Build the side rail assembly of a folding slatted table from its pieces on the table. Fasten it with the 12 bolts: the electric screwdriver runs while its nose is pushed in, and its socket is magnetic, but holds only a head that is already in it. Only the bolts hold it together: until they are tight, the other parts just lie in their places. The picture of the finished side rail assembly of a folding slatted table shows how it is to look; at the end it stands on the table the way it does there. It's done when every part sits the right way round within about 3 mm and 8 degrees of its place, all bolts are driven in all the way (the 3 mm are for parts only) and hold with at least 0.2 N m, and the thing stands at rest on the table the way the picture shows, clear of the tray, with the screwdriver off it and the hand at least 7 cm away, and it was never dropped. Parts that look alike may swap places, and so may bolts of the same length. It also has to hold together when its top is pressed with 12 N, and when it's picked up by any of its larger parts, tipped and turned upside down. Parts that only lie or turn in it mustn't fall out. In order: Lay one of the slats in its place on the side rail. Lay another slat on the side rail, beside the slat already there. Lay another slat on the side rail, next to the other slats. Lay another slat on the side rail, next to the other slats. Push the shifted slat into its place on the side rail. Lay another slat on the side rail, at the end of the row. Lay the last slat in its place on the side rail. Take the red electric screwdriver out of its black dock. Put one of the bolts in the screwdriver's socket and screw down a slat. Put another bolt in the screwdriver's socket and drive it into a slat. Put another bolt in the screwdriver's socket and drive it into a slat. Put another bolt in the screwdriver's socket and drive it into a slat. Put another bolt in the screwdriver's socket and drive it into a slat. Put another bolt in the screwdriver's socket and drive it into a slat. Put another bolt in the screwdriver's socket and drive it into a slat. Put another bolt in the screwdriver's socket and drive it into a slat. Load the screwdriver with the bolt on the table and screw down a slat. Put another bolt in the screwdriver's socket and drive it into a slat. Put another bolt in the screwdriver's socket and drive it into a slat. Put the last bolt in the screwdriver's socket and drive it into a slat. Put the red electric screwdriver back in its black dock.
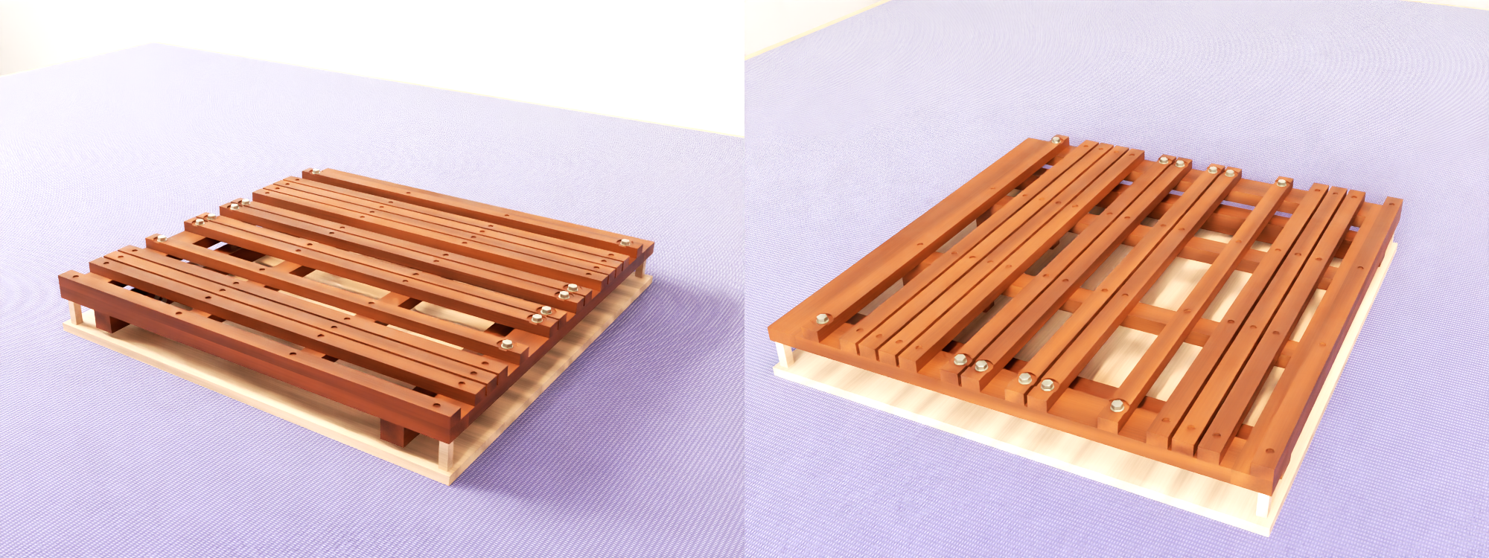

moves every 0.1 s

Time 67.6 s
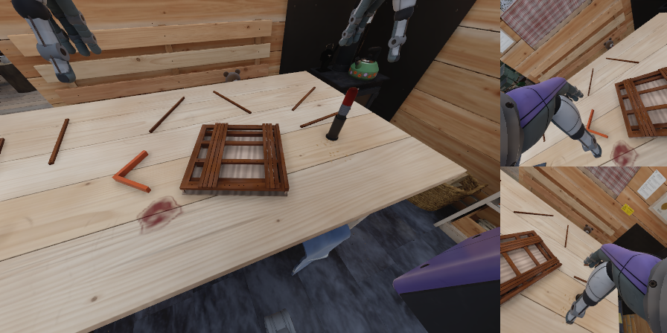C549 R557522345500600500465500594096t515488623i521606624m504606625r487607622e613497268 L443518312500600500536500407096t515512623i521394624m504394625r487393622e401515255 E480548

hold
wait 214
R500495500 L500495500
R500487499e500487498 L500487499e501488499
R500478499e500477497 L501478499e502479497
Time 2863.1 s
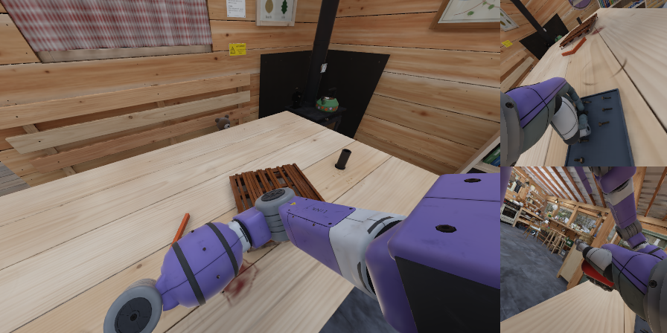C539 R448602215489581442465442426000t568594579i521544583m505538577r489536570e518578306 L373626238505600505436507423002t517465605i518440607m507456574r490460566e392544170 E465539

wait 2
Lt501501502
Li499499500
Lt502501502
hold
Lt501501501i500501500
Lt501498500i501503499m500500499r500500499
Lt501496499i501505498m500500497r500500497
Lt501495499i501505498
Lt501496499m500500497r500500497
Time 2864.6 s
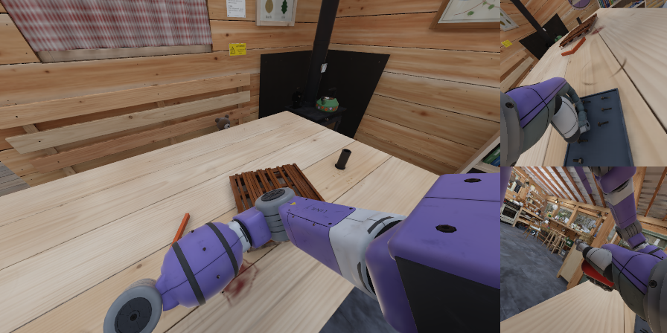C539 R448602215489581442465442426000t568594579i521544583m505538577r489536570e518578306 L373627238505600505436507423000t518460604i519446605m507456568r490460560e392545170 E465539

Lt500497500m500500497
Lm500500497r500499498
Lt500496499i500503499m500500497r500499498
Li501504499m500499498
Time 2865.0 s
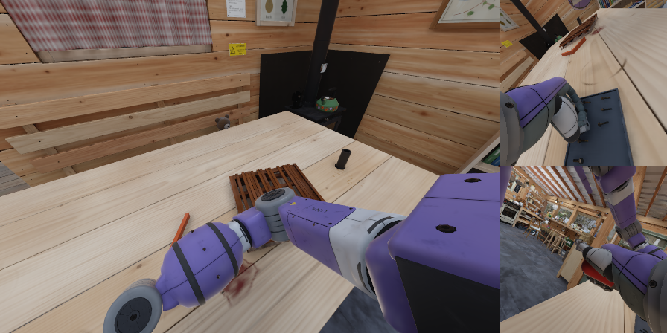C539 R448602215489581442465442426000t568594579i521544583m505538577r489536570e518578306 L373627238505600505436507423000t518459604i519446606m507456564r490458557e392545170 E465539

Lm500499498r500499499
Lt500499500i500502500m500499500
Lm500500502r500500501
Lm500501503r500501502
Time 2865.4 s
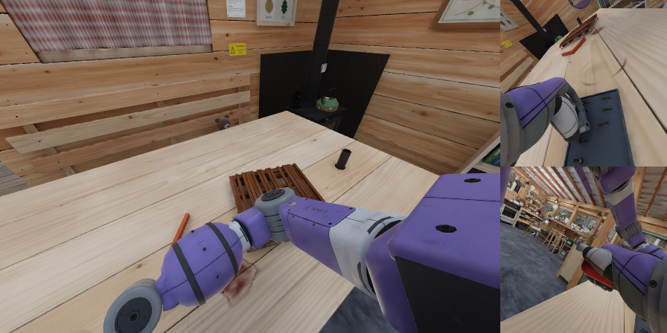C539 R448602215489581442465442426000t568594579i521544583m505538577r489536570e518578306 L373627238505600505436507423000t518460604i519446606m507455564r490458557e392545170 E465539

Lr500501503
Lm500500502
hold
L500501499
L499499499
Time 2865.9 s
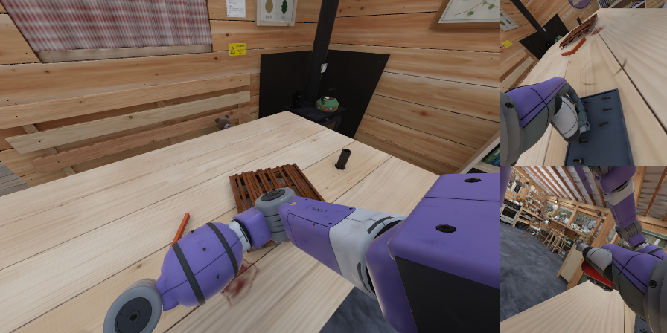C539 R448602215489581442465442426000t568594579i521544583m505538577r489536570e518578306 L373627238505600505436507423000t518460604i519446606m507456566r490458559e392545170 E465539

L499497499
L500494500t500498500i500503499
L501492500t501497499i501503498
L500492500t501496498i501504498m500500499r500500499
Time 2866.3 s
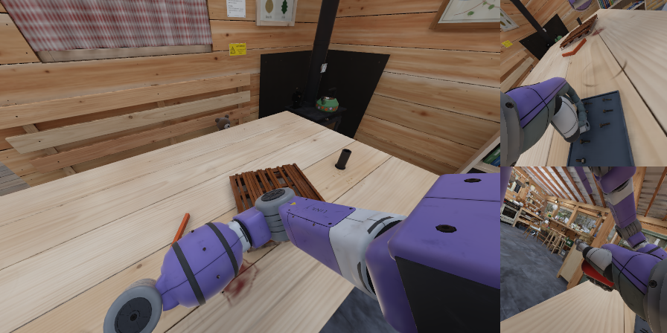C539 R448602215489581442465442426000t568594579i521544583m505538577r489536570e518578306 L373624238505600505436507423000t518460605i519447607m507456567r490458559e393543169 E465539

L500495500t501495498m500500498r500499498
L500498500i501505498
Li501505497m500500498r500499498
hold
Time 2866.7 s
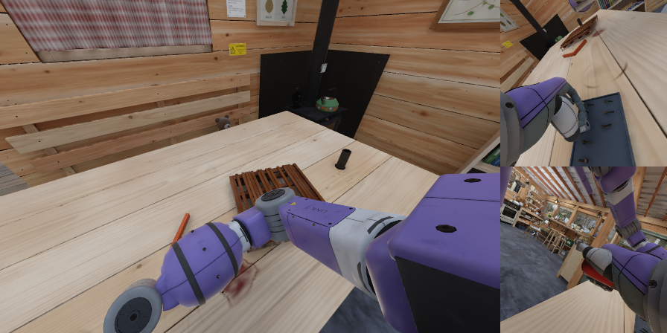C539 R448602215489581442465442426000t568594579i521544583m505538577r489536570e518578306 L373623238505600505436507423000t518459606i520447607m507456564r490457557e393543169 E465539

Lm500499498
hold
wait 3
Lr500500499 E507500
E527501
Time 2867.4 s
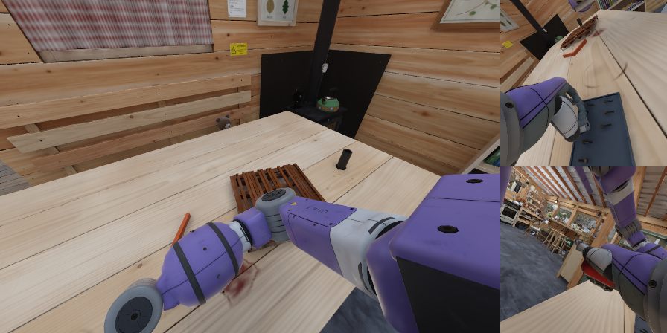C539 R446607217488581442464442426000t568594579i521544583m505538577r489536570e517583307 L372628240505600505435507424000t518459606i520447607m507455563r490457556e391548171 E466539

E558503
E591506
E621508
E642510
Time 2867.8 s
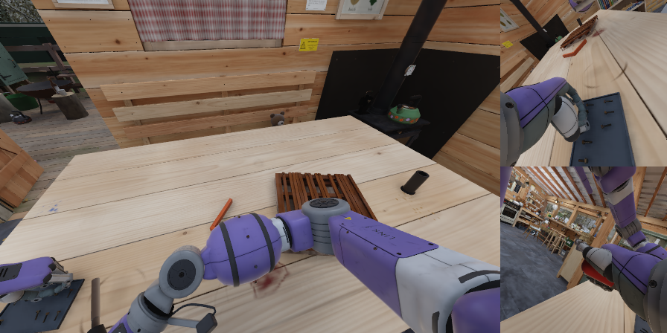C540 R448605231471581449444442441000t568594579i521544583m505538577r489536570e543581296 L384626276506600503415507447000t518459606i520447607m507455563r490457555e382546205 E487541

E653510
E651510
E638509
E613508
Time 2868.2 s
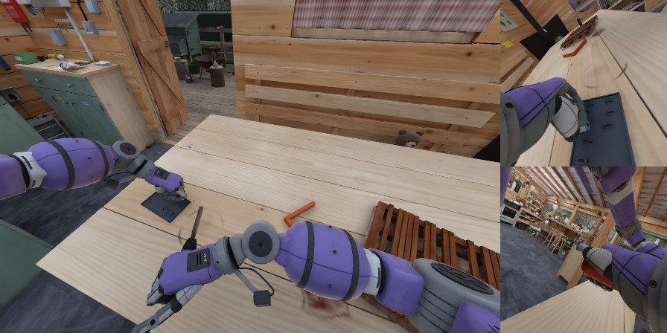C543 R459604268446581476420442486000t568594579i521544583m505538577r489536570e573580263 L434625342507600499401507508000t518459606i520447607m507455563r490457555e389545286 E523543

E579505
E545503
hold
hold
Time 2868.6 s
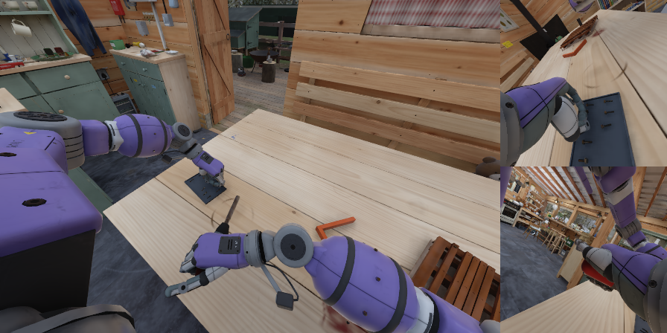C543 R469606280442581491419442509000t568594579i521544583m505538577r489536570e577581243 L466627358506600497407507535000t518459606i520447607m507455563r490457555e407546317 E535544

Lt501495497
hold
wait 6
L500498500
L500491500
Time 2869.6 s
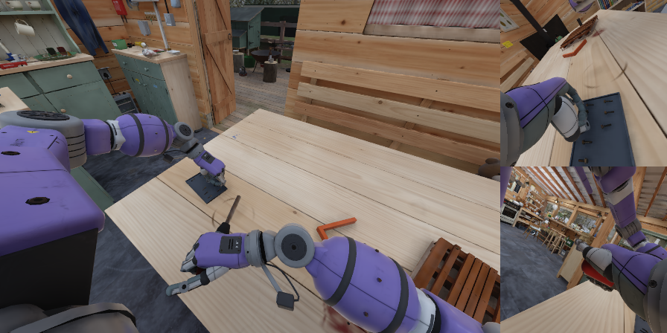C543 R469606280442581492419442509000t568594579i521544583m505538577r489536570e577581243 L467627358506600497407507536000t518459605i520447607m507455563r490457555e408546317 E536544

L501482499
L505472498500500501500
L510466496500500503500
L516468493500499505500
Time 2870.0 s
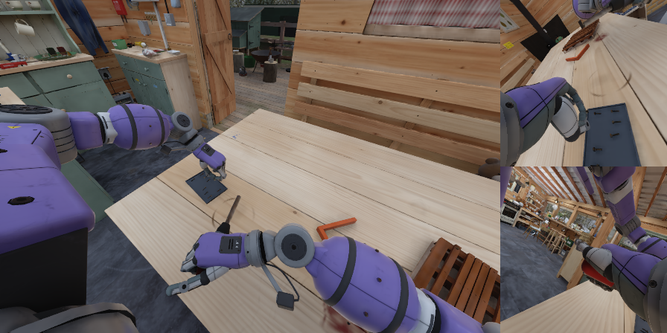C543 R469606280442581492419442509000t568594579i521544583m505538577r489536570e577581243 L469616357504600497407505536000t518459605i520447607m507455563r490457555e405542316 E536544

L521475490500499506500
L525477488500499506500
L526479487500499506500
L527480486500499507500
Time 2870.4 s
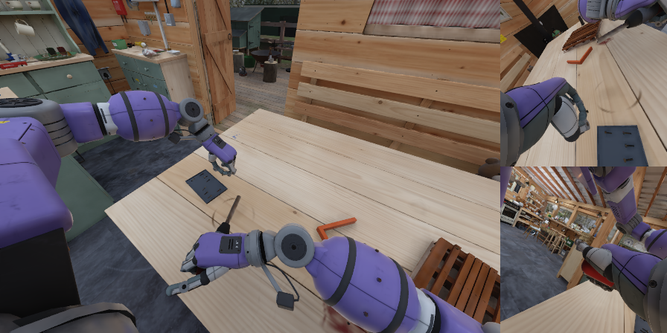C543 R469606280442581492419442509000t568594579i521544583m505538577r489536570e577581243 L478606353495600498406496534000t518459605i520447607m507455563r490457555e406541317 E536544

L527480486500499507500
L528478485500499507500
L528478484500498507500
L528478485500498508500e520495514
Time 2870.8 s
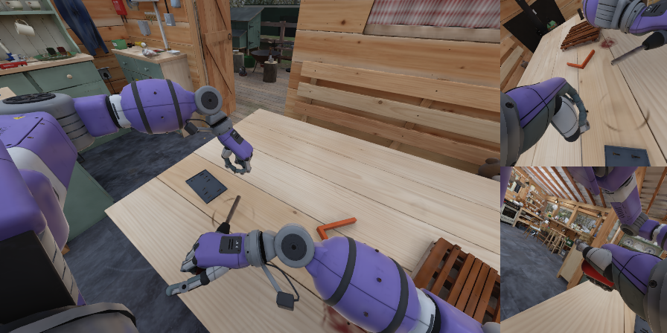C543 R469606280442581492419442509000t568594579i521544583m505538577r489536570e577581243 L489597346485599498406486532000t518459605i520447607m507455563r490457555e411540321 E536544

L528479486500499508500
L523483489500499506500
L516489492500499504500
L508494496
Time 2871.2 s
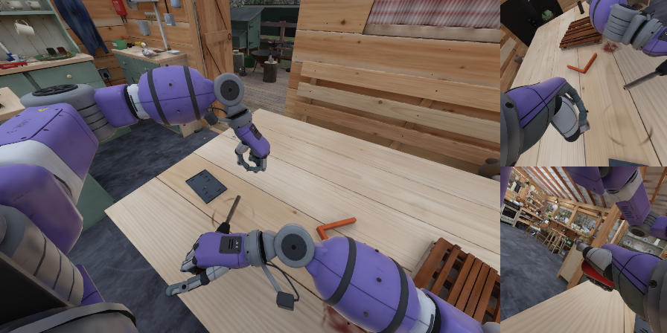C543 R469606280442581492419442509000t568594579i521544583m505538577r489536570e577581243 L498590342476597498407477530000t518459605i520447607m507455563r490457555e419539326 E536544

hold
hold
hold
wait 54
Lt502494497
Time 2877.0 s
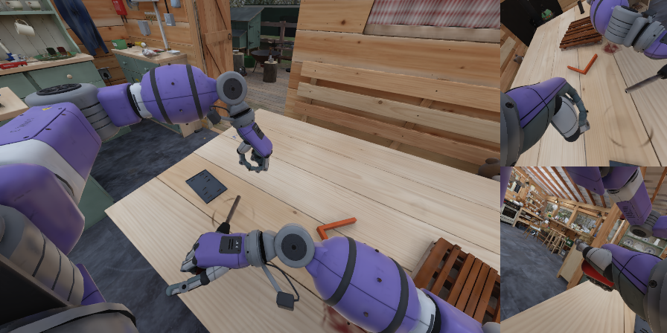C543 R469606280442581492419442509000t568594579i521544583m505538577r489536570e577581243 L499589341476597498407477530000t518459605i520447607m507455563r490457555e420539326 E536544

hold
hold
Li500505497
hold
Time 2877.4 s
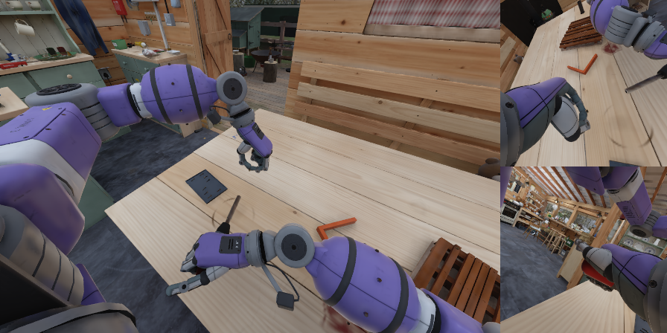C543 R469606280442581492419442509000t568594579i521544583m505538577r489536570e577581243 L499589341476597498407477530000t519459606i519447607m507455563r490457555e420539326 E536544

hold
Li501504498
hold
hold
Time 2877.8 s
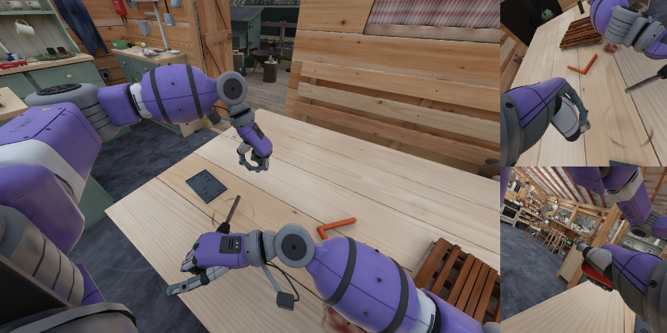C543 R469606280442581492419442509000t568594579i521544583m505538577r489536570e577581243 L499589341476597498407477530000t519459606i519447607m507455563r490457555e420539326 E536544

hold
Lt500495497
hold
hold
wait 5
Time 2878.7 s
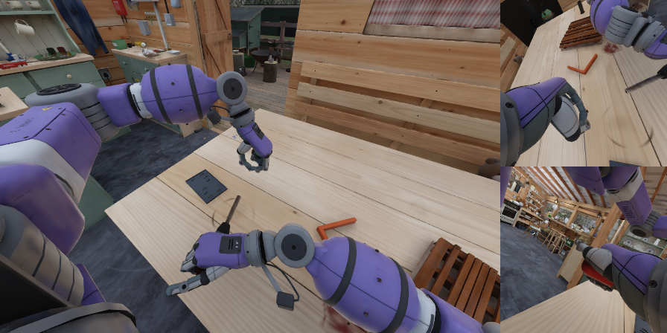C543 R469606280442581492419442509000t568594579i521544583m505538577r489536570e577581243 L499589341476597498407477530000t519459606i519447607m507455563r490457555e420539326 E536544

Li501505497
hold
hold
hold
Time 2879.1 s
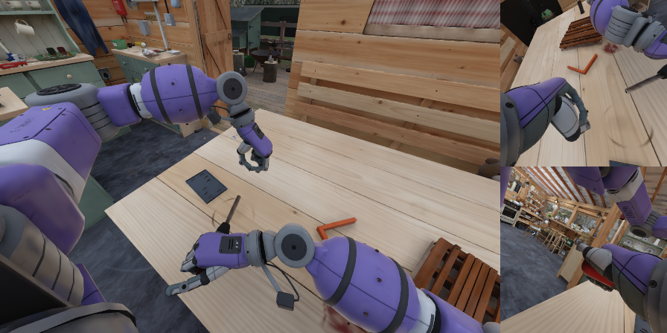C543 R469606280442581492419442509000t568594579i521544583m505538577r489536570e577581243 L499589341476597498407477530000t519459606i520447607m507455563r490457555e420539326 E536544

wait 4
R501500501
R505499506498500495500
R509498512496500489500
R514497519493500482500
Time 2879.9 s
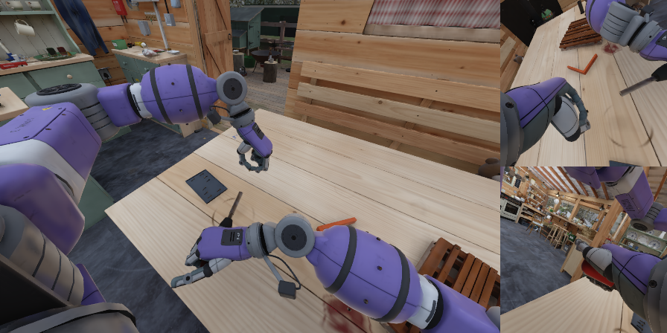C543 R472606283450586488414451511000t568594579i521544583m505538577r489536570e578577247 L499589341475597498407477530000t519459606i520447607m507455563r490457555e420539327 E536544

R517496524491500477500
R519495527491500476500
R517496525493500479500
R513496520496501486500
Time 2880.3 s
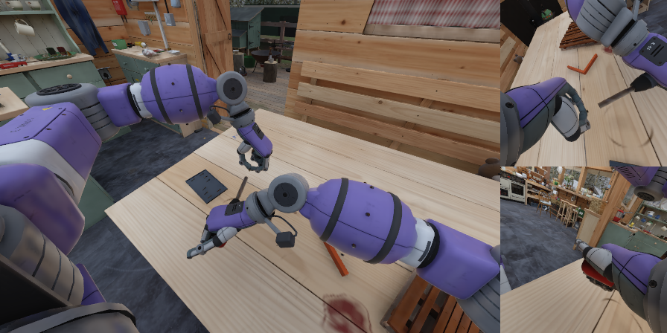C543 R481605293478595476403482516000t568594579i521544583m505538577r489536570e575561260 L499589341475597498407477530000t519459606i520447607m507455563r490457555e420539326 E536544

R508497514
R503499507
R501499504
hold
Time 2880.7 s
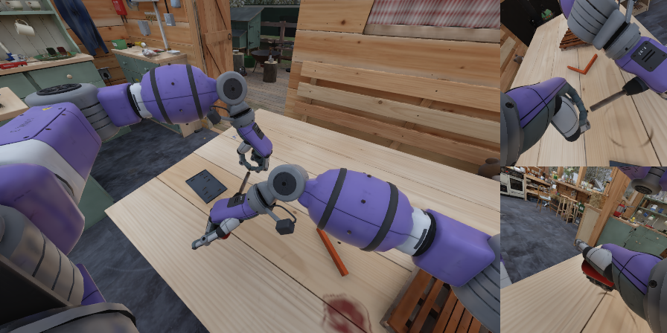C543 R482604296480595476403484517000t568594579i521544583m505538577r489536570e574558262 L499589341476597498407477530000t519459606i520447607m507455563r490457555e420539326 E536544

R500499500
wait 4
Lt499495497
hold
hold
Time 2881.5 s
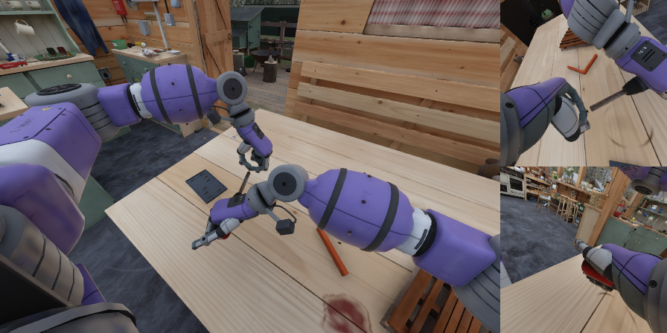C543 R482604296480595476403484517000t568594579i521544583m505538577r489536570e574558262 L499589341476597498407477530000t519459606i520447607m507455563r490457555e420539326 E536544

Lt500495497
hold
hold
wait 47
L499500497
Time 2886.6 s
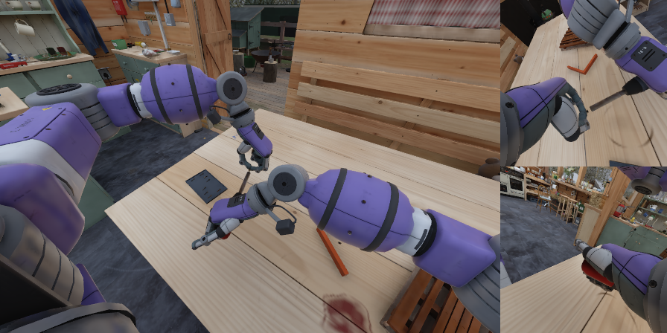C543 R482604296480595476403484517000t568594579i521544583m505538577r489536570e574558262 L499589341476597498407477530000t518459606i520447607m507455563r490457555e420539326 E536544

L499501496
L500501497
hold
hold
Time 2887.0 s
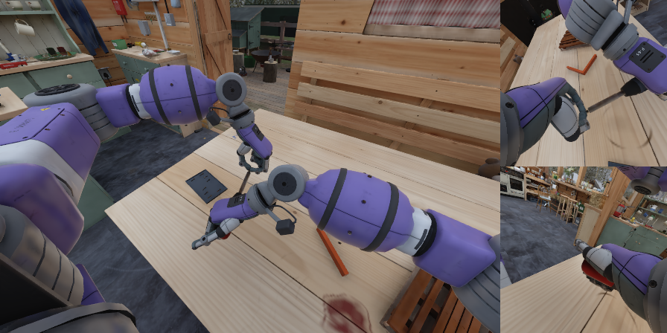C543 R482604296480595476403484517000t568594579i521544583m505538577r489536570e574558262 L499590340476597498407477530000t518459606i520447607m507455563r490457555e420539326 E536544

Lt501495497
hold
hold
hold
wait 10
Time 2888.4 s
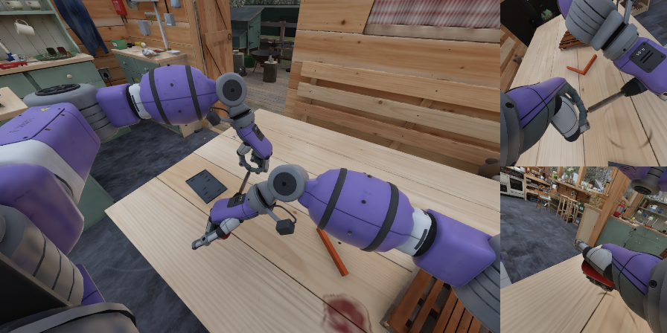C543 R482604296480595476403484517000t568594579i521544583m505538577r489536570e574558262 L499590340476597498407477530000t518459606i520447607m507455563r490457555e420539326 E536544

L499500498
L499500496
hold
hold
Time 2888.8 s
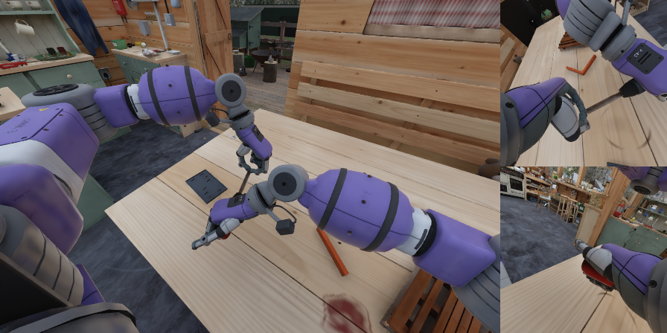C543 R482604296480595476403484517000t568594579i521544583m505538577r489536570e574558262 L498590339476597498407477530000t519459606i520447607m507455563r490457555e419539326 E536544

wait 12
Lt500496498i500503498
Lt500499499i500501499
Lt500501500i500499500
Lt500502500i500498500
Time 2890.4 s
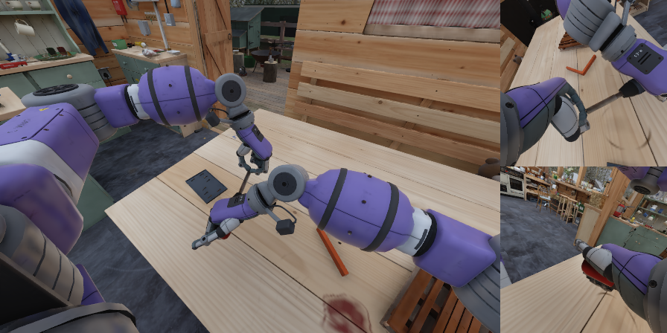C543 R482604296480595476403484517000t568594579i521544583m505538577r489536570e574558262 L498590339476597498407477530000t518460606i519446607m507455563r490457555e419539326 E536544

Lt500503500i500498500
Lt500503500i500497500m500501503r500501503
Lt499503500i499497500m500501506r500502506
Lt499502501r500502508
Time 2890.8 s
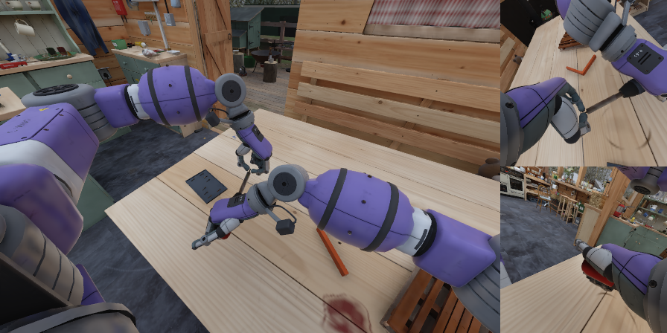C543 R482604296480595476403484517000t568594579i521544583m505538577r489536570e574558262 L498590339476597498407477530000t518463606i519443607m507456567r490459560e419539326 E536544

Lt500504501i499497501m499500506
Li499497501m499500505r500501504
Lt500503500m500501504r500500503
Lm500501503
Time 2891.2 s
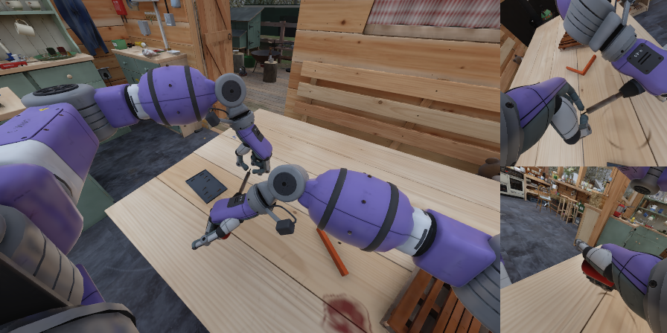C543 R482604296480595476403484517000t568594579i521544583m505538577r489536570e574558262 L498590339476597498407477530003t518467606i518439608m506456572r490460565e419539326 E536544

Lm500500502
hold
hold
hold
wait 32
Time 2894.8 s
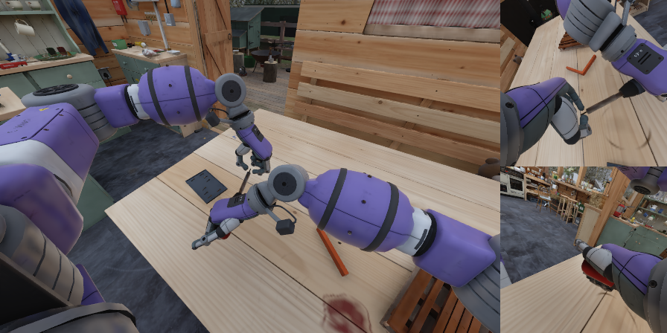C543 R482604296480595476403484517000t568594579i521544583m505538577r489536570e574558262 L498590339476597498407477530004t518467606i518439608m506456574r490460566e419539326 E536544

hold
hold
hold
hold
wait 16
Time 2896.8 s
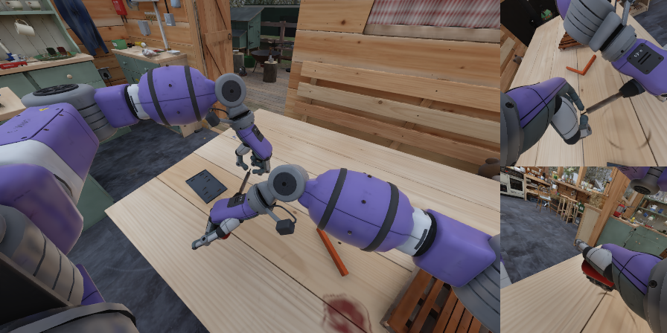C543 R482604296480595476403484517000t568594579i521544583m505538577r489536570e574558262 L498590339476597498407477530004t518467606i518439608m506456574r490460566e419539326 E536544

hold
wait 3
R499500494 L503500506
R497500486 L507499514500499500500
R505498482502503501500 L516501513502492497500
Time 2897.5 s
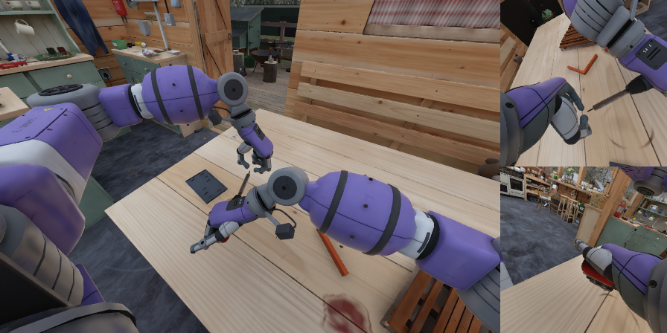C543 R481605293480595476403484517000t568594579i521544583m505538577r489536570e575558261 L500590342476597498407477529004t518467606i518439608m506456574r490460566e421539327 E536544

R517495482504507502500 L526504508504483492500
R534490486507514504500e544491465 L533508500506475489500
R546485492509518507500 L535509494506472488500
R553483495509520509500 L531508492504475488500
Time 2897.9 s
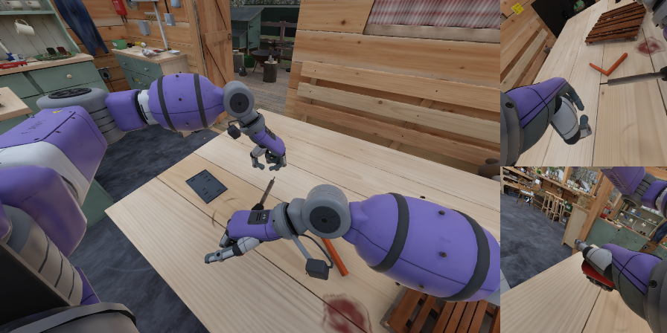C543 R494601288471595489408476532000t568594579i521544583m505538577r489536570e592555247 L513593343489599499401489497004t518467606i518439608m506456574r490460566e422541327 E536544

R555483495509521510500e544497432 L524505493502480489500e500502500
R556483496508521511500 L513503495501487493500
R554483496507520512500 L505500498
R555483497506520514500
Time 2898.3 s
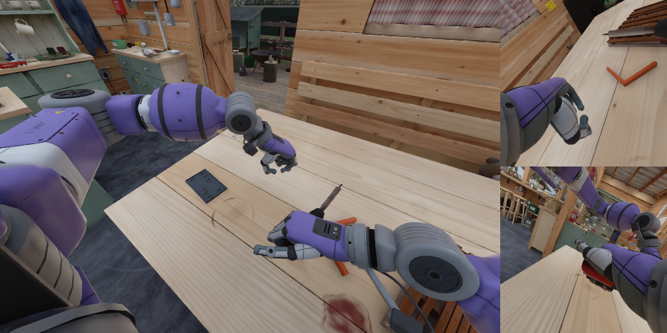C544 R518590283456589511427457553000t568594579i521544583m505538576r489536570e609552213 L521591337499600500403499477004t518467606i518439608m506456574r490460566e424539322 E536544

R557484498505520515500
R556485498505519515500
R557485498504518516500
R555486497503517517500
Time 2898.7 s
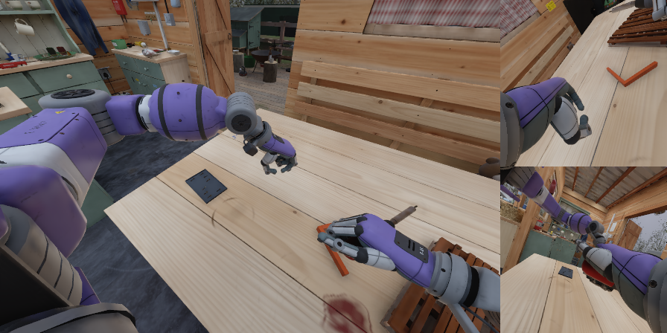C544 R542583282443576532456439566000t568594579i521544583m505538576r489536570e609555185 L522591337499600500403499477004t518467606i518439608m506456574r490460566e424539322 E536544

R554486498503516519500
R554486498503516520500
R555485497502515521500m500502492
R555485497502513521500
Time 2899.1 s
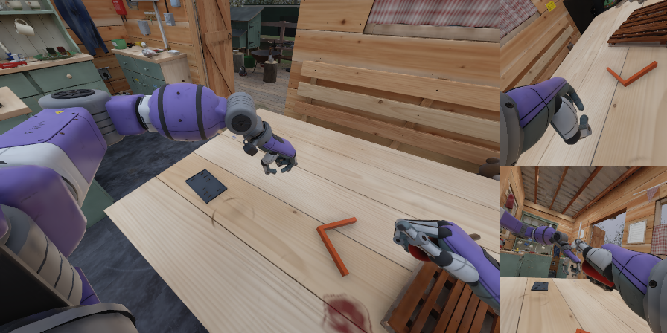C544 R564576282433557549491430570000t568594579i521544583m505538576r489536570e605558170 L522591337499600500403499477004t518467606i518439608m506456574r490460566e424539322 E536544

R555485498502512522500
R553485498501511523500
R553486497500510524500
R554486498500508524500
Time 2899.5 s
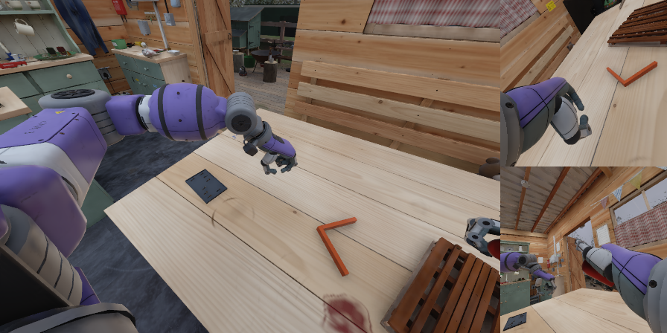C544 R587569281428533561527432568000t568594579i521544583m505538576r489536570e602559166 L522591337499600500403499477004t518467606i518439608m506456574r490460566e424539322 E536544

R554486499501507524500
R555485500501506525500
R554486500500505526500
R552486500500503526500
